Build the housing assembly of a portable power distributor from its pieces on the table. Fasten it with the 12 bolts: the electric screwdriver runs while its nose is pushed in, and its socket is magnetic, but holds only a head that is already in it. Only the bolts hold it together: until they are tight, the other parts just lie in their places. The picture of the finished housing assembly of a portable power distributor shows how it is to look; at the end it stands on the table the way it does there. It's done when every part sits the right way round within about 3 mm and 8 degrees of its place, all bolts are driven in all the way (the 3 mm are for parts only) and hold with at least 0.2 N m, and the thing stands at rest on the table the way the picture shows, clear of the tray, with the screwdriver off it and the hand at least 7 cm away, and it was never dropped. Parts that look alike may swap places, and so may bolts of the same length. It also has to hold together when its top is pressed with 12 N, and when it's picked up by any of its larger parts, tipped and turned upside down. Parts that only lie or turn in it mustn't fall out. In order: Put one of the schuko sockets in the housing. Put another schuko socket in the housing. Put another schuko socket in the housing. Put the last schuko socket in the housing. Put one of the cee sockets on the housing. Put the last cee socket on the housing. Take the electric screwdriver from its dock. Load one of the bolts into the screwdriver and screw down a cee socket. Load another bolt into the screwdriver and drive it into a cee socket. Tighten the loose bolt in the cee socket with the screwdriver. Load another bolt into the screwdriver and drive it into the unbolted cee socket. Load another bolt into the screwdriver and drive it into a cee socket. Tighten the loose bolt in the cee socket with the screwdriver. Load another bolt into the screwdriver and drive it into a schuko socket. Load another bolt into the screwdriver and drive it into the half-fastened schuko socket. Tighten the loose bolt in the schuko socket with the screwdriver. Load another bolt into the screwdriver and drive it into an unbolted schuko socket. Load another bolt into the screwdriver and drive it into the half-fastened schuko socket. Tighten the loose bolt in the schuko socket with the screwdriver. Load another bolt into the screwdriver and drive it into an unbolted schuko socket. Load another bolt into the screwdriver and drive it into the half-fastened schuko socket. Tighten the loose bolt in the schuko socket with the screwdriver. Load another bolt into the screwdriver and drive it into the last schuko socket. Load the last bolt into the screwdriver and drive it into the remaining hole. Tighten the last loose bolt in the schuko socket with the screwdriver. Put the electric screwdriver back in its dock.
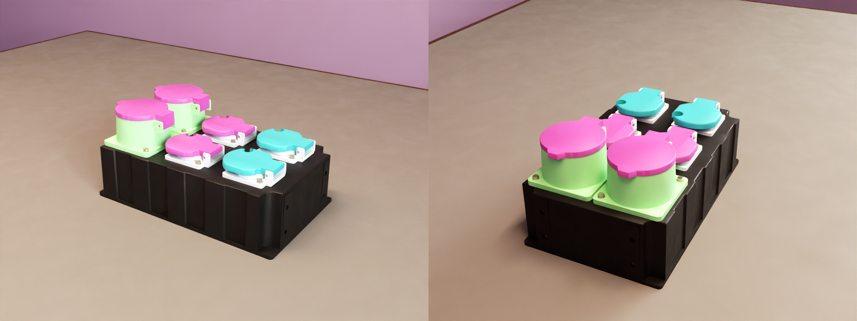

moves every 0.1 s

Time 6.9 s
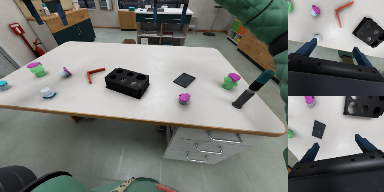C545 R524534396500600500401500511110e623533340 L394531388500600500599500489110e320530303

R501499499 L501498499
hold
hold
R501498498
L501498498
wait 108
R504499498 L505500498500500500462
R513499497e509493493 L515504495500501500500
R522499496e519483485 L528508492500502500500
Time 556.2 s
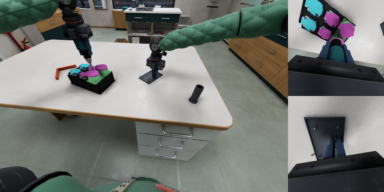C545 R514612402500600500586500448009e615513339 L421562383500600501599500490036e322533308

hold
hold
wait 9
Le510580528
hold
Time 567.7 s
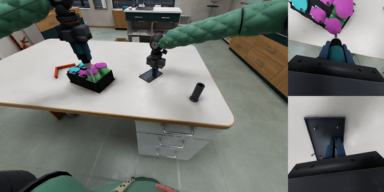C545 R514609402500600500586500448009e615511338 L428559364500600500599500490036e321540308

hold
hold
L501503499
hold
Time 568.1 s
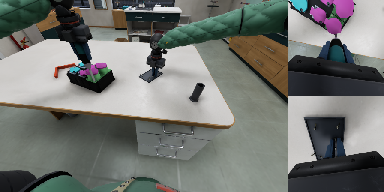C545 R514609402500600500586500448009e615511338 L428559364500600500599500490036e321540308

L501503499
hold
L501504499
hold
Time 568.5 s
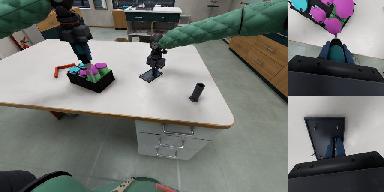C545 R514609402500600500586500448009e615511338 L428559364500600500599500490036e321540308

hold
L501503499
hold
hold
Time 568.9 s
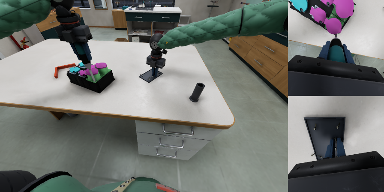C545 R514609402500600500586500448009e615511338 L428559364500600500599500490036e321540308

L501504499
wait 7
Le511555522
Re497505503
Le508541515
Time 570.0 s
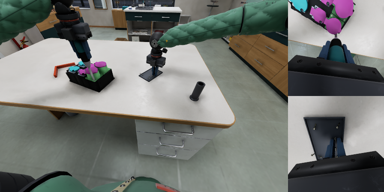C545 R514608402500600500586500448009e615511338 L428558364500600500599500489036e323548312

Re497502505
Le501511502
Re497502505 L501503499
L501504499e502509503
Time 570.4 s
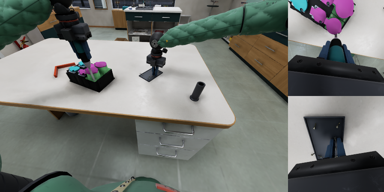C545 R514607402500600500586500448009e615510338 L428558364500600501599500490036e324551314

L501498499500500500500
R500500500
hold
hold
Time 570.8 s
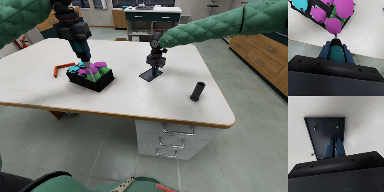C545 R514607402500600500586500448009e615510338 L428557364500600501600500490036e324551314

hold
hold
hold
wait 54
R501499500500500500497
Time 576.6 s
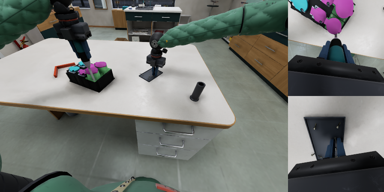C545 R514607402500600500586500448009e615510338 L428557364500600501599500490036e324551314

hold
hold
R500499499501500500497
hold
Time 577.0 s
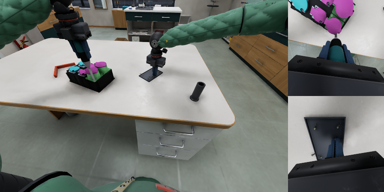C545 R514607402500600500586500448001e615510338 L428557364500600501599500490036e324551314

R501499499
R501494499
R501483499
R501473499
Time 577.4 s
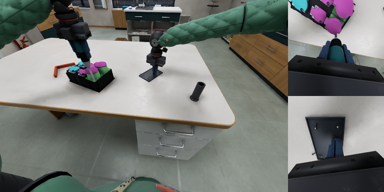C545 R514605402500600501586500448002e616509337 L428557364500600500600500490036e324551313

R501471499500500500504
R500475499
R500481499
R501489499
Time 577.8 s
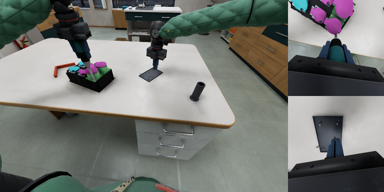C545 R514595402500600501586500448002e616505335 L428557364500600501599500490036e324551314

R501494499
hold
hold
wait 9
R499498501501499500500e493500504
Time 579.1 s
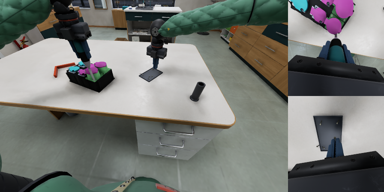C545 R514594402500600500586500448002e617505335 L428557364500600501599500490036e324551313

R496498505503497499500
R493496508504494498500
R490495511506491497500e480495508
R487493515508488497500e475489507
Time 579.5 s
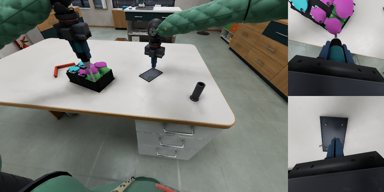C545 R511593405503600506590500456002e612502336 L428557364500600501599500490036e324551313

R481490519511483496500e471486506
R475483525517476495500e468482505
R469476528522470496500e470478501
R466470526524467498500e478478497
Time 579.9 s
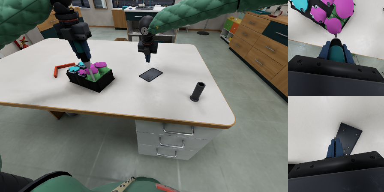C545 R501587416504596529599500487002e601492336 L428558364501600500600499490036e324551313

R467469521524467501500e489483494
R470468515523469503500e500489493
R471467510523469506500e508495493
R472467505521471509500e515502495
